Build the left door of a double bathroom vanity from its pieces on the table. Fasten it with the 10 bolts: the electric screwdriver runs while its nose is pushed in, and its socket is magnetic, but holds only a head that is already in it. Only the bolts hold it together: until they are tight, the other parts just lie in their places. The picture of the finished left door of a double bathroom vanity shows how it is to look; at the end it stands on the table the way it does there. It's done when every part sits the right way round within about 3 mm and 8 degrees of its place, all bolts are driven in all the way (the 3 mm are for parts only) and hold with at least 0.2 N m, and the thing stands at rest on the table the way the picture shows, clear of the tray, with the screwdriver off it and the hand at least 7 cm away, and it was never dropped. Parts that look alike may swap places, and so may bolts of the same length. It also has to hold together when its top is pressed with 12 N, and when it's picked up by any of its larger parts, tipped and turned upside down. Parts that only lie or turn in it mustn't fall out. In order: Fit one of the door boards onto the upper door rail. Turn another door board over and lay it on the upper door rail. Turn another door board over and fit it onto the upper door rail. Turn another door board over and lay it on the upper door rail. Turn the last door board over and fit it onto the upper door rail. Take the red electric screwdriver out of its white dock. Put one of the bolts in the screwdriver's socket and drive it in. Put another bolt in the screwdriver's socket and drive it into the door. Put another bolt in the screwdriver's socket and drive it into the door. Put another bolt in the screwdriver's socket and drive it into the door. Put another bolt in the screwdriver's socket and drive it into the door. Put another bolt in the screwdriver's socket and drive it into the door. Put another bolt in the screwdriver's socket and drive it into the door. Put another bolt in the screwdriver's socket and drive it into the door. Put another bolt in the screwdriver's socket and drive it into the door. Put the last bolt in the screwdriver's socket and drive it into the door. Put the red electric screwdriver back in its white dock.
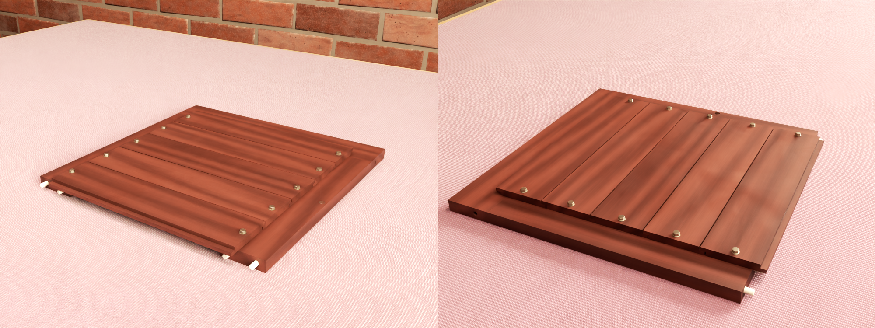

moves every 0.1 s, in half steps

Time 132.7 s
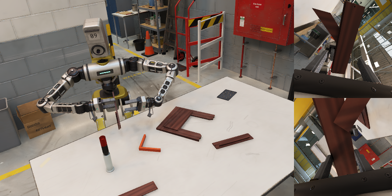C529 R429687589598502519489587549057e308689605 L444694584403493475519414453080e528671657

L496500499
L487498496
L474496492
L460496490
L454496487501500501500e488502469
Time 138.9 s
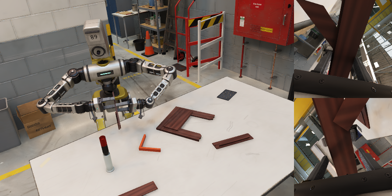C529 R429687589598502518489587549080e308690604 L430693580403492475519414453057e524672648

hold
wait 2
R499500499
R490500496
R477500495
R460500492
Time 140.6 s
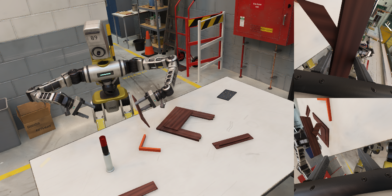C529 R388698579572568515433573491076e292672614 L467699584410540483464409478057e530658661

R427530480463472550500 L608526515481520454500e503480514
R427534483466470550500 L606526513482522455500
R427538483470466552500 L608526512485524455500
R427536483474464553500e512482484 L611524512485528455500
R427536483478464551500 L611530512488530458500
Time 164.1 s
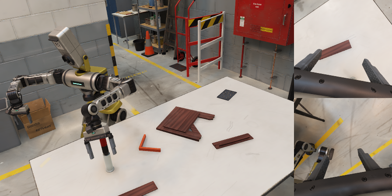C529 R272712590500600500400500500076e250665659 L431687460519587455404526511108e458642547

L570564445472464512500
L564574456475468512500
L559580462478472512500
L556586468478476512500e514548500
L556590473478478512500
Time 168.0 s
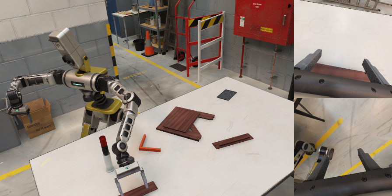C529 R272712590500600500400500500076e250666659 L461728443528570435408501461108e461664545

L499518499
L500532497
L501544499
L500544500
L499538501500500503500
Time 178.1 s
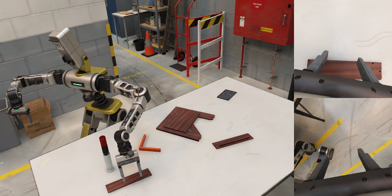C529 R272712590500600500400500500076e250666659 L457731469513590458402505480076e476663557

L508480521520562494500
L509486522520566494500
L508492521518568495500
L510496521516568498500e503494503
L509500522513568498500
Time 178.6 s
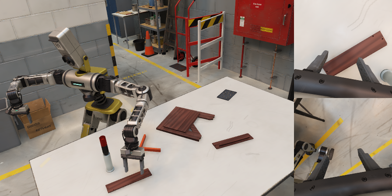C529 R272712590500600500400500500076e250666659 L459727475495596472409508541076e478663560

L509506522510568501500
L509512522509568503500
L508514521507564504500
L506516520504558504500
L506514514502544504500
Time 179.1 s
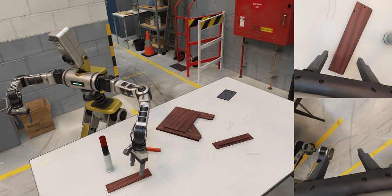C529 R272712590500600500400500500076e250665659 L461730481480597487449501586076e477663559

L506508508502528504500
L503504506501514501500
hold
hold
L500500500500500500500
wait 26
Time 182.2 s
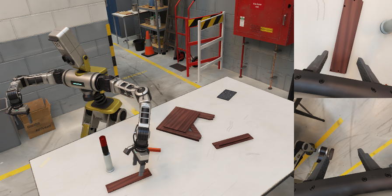C529 R272712590500600500400500500076e250665659 L462731482476597490461500592076e477664558

L501508499
L501520499
L501534501
L501544501
L501542501
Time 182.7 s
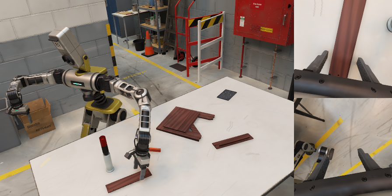C529 R272712590500600500400500500076e250665659 L462739482476597490461500592076e476665557

L500530500
L497516500
L499508499
hold
hold
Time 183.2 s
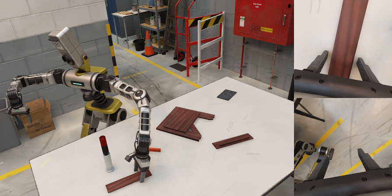C529 R272712591500600500400500500076e250665659 L462743482476597490461500592076e474667556

L500500500500500500460
L500500500500500500460
L500502500500500500460
L500500500500500500490
L500500500500500500490
L500500500500500500490
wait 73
R500500500500500500504
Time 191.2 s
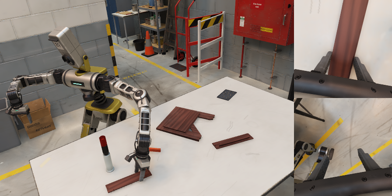C529 R272712590500600500400500500077e250665659 L462743482476597490461500592057e475667556

R501500499499502499500 L500496500
R506498497498506496500 L500490500
R513494493497510489500 L497476500
R518490487494516483500 L493462499501498501500
R522488483492522479500 L474454492503494506500
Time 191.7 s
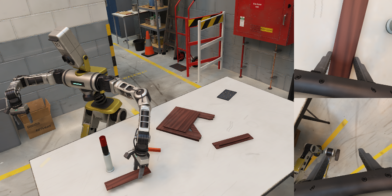C529 R275710588510599496401510510080e250666659 L461736482476597491460499592057e476665557

R525484480490526476500 L453452485509488508500
R528484480491528475500 L430454480513482512500e470484471
R528484480491528475500 L410458475516478515500
R528484480491526472500 L400460474517476517500
R528486480492526470500 L399460473519474518500
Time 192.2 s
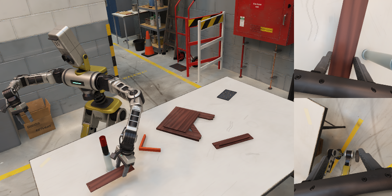C529 R283706582531593482412535532080e250666662 L438724476465593498444480581057e467662549

R529486478494526472500 L399456473519472521500
R528488480497524472500 L398458477520472519500
R526488481498524470500 L396460484522474518500
R526486481498524468500 L397462492524472518500
R528488480498522468500 L398462502529470519500
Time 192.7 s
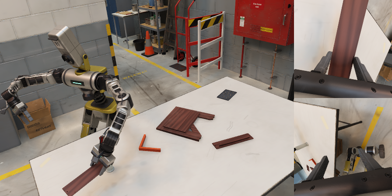C529 R290702577551581470436559549080e250668664 L410713472448585506431454556057e451661540

R528488480499522469500 L398460511532470519500e461490485
R526488481501522467500 L399458519534472519500
R528488482501520467500 L397454526536472520500
R528490480502518466500 L402456536537472519500
R528490480503516465500 L409460546539472518500
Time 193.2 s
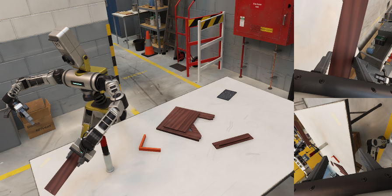C529 R298700571567563460467573560080e250672665 L383702480432571516431430517057e445659538

R525490480503516465500 L415460560540474516500
R525492480505516466500 L421462571543476516500e527490512
R524494481506514464500e503514497 L425464578544478515500
R522492483505514463500 L430466579544480515500e527496512
R524492484503512465500e503514497 L437468586543482513500
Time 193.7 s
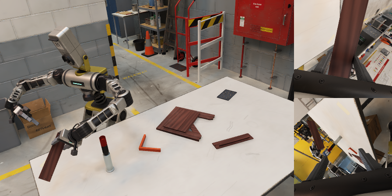C529 R304697566578540452502576565080e251676664 L362692500419553526442424472057e451657541

R525498482506510464500 L448476594541484512500
R524494481508508463500 L455474599540488510500
R524498481509506462500 L463480603538490509500
R524500481508506463500 L465482603538492509500
R524500484508504463500 L465480603537492508500
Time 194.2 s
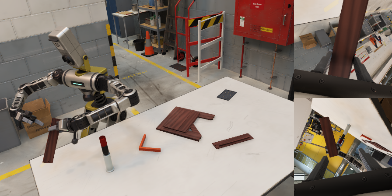C529 R311697561584514448532565569080e252684661 L350686528412534533453436439057e460658545

R524498481509504464500 L470480595534492508500
R526498481509504467500 L474484585531494508500
R533498477506504473500 L484488563523496505500
R542498471504502482500 L490492540514498503500
R547498468501502490500 L496496518507498501500
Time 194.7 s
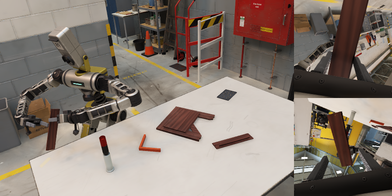C529 R320696554584496446548550572080e256693654 L345683546409523535458450424057e463660547

R549498469 L497500506
R541498478500500500500 L500500500
R525498485
R511500494
L500500500
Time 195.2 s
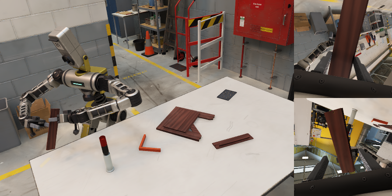C529 R328696549584496446549550572080e258695647 L345683546409523535459450424057e463660547

R500500500
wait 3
R501500499 B500500502
R504500498500498500500 L504500498 B499500507
R510500496 L511500497501498501500 B497500513
R515500493500496500500 L517500494501494501500 B496500519
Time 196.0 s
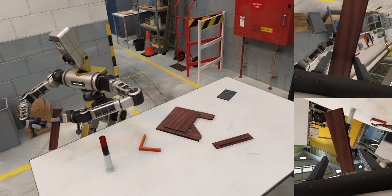C529 R332696548586496449546550574080e259695644 L349683545408522531462450422057e467660550

R520500491500494500500 L518498495500494500500 B495500526
R520500491500494500500 L520500494500494500500 B495500532
R520500494500494500500 L520500497500496500500 B494500537
R520500494500496500500 L520500497500496500500 B492500543
R520500494500496500500 L518498498500496500500 B491499549
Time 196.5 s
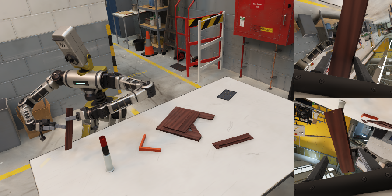C529 R353696544594496467531550581080e264696626 L371683545403523513477450416057e484661569

R518498495500496500500 L520500500500494500500 B490499553
R517500497500496500500 L517500500 B490499558
R516500498500496500500 L517500500500496500500 B489500562
R518500498500496500500 L517500500500496500500 B488500566
R517500500500496500500 L514500503500496500500 B487499570
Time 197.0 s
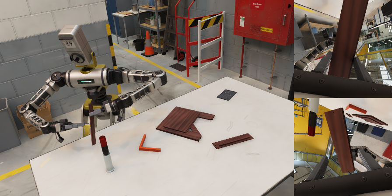C529 R385696546600495494507550586080e277696603 L402683552404523486501450413057e504661606

R513500501500496500500 L513500504500496500500 B487499574
R510500501500496500500 L511500503 B487499577
R511500503 L510500504500498500500 B486499579
R510500501500498500500 L509498503 B485499580
R506498503 L507498504500498500500 B485499582
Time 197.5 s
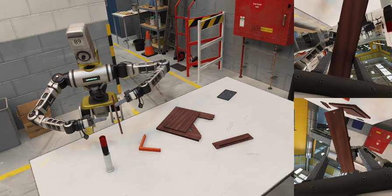C529 R420696561596495527479550584080e300697581 L434683572413523456529450418057e513662655

R506500503 L506500503 B485499583
R506500503500498500500 L503500503500498500500 B485499584
B485498584
B485498584
B486499583
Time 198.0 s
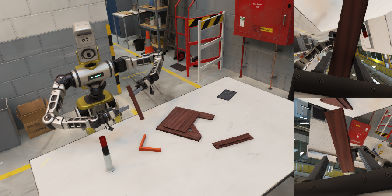C529 R449696587582495557453550573080e329697567 L458683601433523430554451432057e505662707

B486499581
R499500499499502501500 L500500497 B486499579
R496500496 L496500496499502499500 B486499577
R494500494500502500500 L496500496 B487499575
R496500493 L496500493500502500500 B487499572
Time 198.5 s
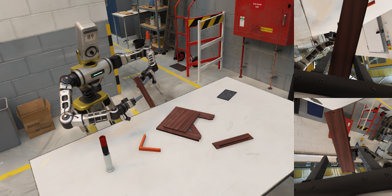C529 R465696616563496578434550556080e357696562 L470683633456523413571450451057e485662748

R494500492500502500500 L496498490 B488499569
R493500490500504500500 L496500490500502500500 B488500564
R493500487500504500500 L497500489500504500500 B489500560
R494500486500504500500 L495500487500504500500 B490500556
R494500486500504500500 L494500483500504500500 B491499551
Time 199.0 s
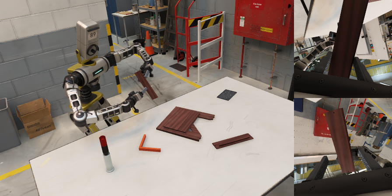C529 R471696639546496589424550541080e377696564 L472683657474523406580450466057e462662774

R493500485500504500500 L495500482500504500500 B492499545
R493500482500504500500 L495500482500504500500 B493500540
R494500480500504500500 L497500483500506500500 B494500534
R494500483500506500500 L498500484500506500500 B495500528
R494500480500506500500 L497498480500504500500 B496500522
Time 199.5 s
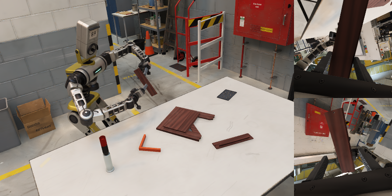C529 R471696650538496592421550535080e386696565 L471683667482523404582450473057e449661784

R494500480500504500500 L498498479500504500500 B497500517
R494500480500504500500 L498500479500506500500 B498500510
R494500480500506500500 L495500479500506500500 B499500504
R494500480500506500500 L497500480500504500500e515492484
R495500485500504500500 L498500484500504500500
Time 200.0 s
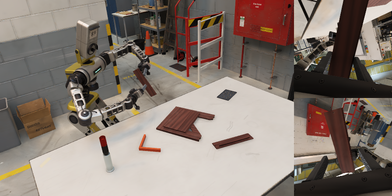C529 R469696648540496592421550536080e384695564 L469683665481523405582450471057e449660782

R498500490
R498500496 L500500497
hold
hold
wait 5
R500500503 L500500503 B504500505
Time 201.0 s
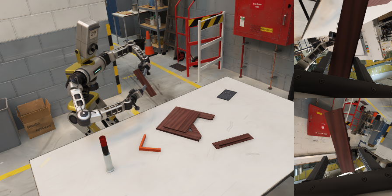C529 R469696647540496591421550537080e383695563 L469683664480523405582450471057e450660781

R504500510500498500500 L502500510500498500500 B513500516
R509502522500494500500 L506500522500494500500 B524501529
R512502534500490500500 L508502532500490500500 B534501541
R509500537500488500500 L504502537500490500500 B543502552
R506500534500490500500 L501500534500490500500 B551503561
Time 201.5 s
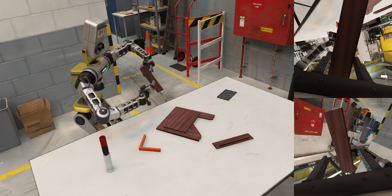C529 R487696662522496597416550521080e417696566 L485683679498523403586450486057e445660792

R505500532499492501500 L501500531500492500500 B556503568
R502502527499492501500 L498500526499494501500 B559504573
R499500518500494500500 L496500518500494500500 B561504575
R499500513 L497500511500496500500 B561504574
B559504571
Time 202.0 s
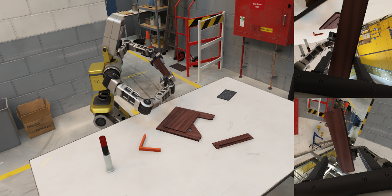C529 R520696696489496599414550492080e483696583 L511683711531523408585450516057e437661805

R500500497 L500500497 B554504567
R503500491500502500500 L503500494500502500500 B548503560
R504500484500506500500 L505498486500506500500 B541502551
R507500476500508500500 L509498479500508500500 B532501540
R511498471500508500500 L514500474500508500500 B522501527
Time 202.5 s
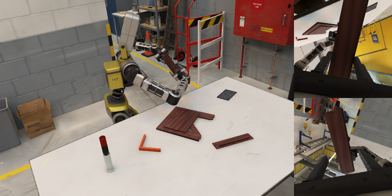C529 R539696720471496596416550477080e524696602 L528683733546523414581451531057e438661811

R511498466500510500500 L515498470500510500500 B512500514
R512500462500512500500 L516498466501510499500
R512500464500510500500 L516500469501508499500
R507498476500506500500 L511500477499506499500
R504500490 L505500491
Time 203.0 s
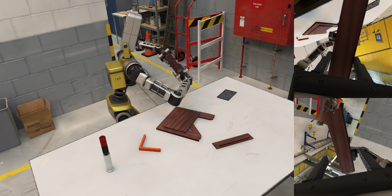C529 R543696714477496597415550482080e525695596 L533683729541523412583450526057e448660811

R503500497 L501500499500502500500
hold
R501500499 L501500499
hold
R500500500
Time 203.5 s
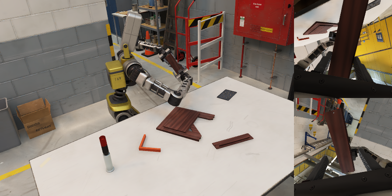C529 R544696714477496597415550482080e525695596 L534683728541523412583450525057e449660811

hold
R500500500
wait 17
R497500509
R493498519
R491496536
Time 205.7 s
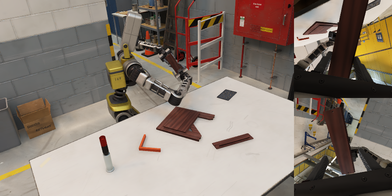C529 R543696717477496597415550482080e526695597 L534683728541523412583450525057e449660811

R488496553503502500500
R488496555
R490496548
R491496536
R495498526
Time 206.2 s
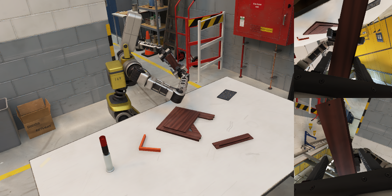C529 R541695729478495597415550483080e529697607 L534683728541523412583450525057e449660811

R496500516
R499500510
hold
hold
R499500499500500500460
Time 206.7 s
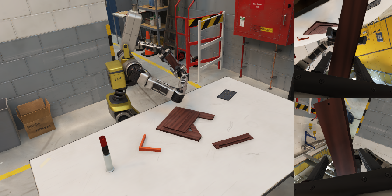C529 R540695731478495597415550483080e530697609 L534683728541523412583450525057e449660811

R500500500500500500460
R500500500500500500460
R500500500500500500490
R500500500500500500490
R500500500500500500490
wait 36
L500500500500500500523
hold
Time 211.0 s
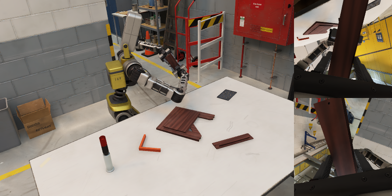C529 R540694731478495597415550483057e530697609 L534683728541523412583450525058e449660811

hold
hold
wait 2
L499500501
L495498509
L489494520
